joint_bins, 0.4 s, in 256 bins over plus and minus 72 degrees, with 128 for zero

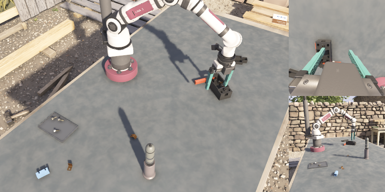R joints 35 49 75 -19 69 31, 400 -278 94, -3 1 -100, -100 -9 3, 80. Camera -66 -1007 880, 13 67 -73, 98 -18 0

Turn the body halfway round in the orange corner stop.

117 134 122 130 127 135 255
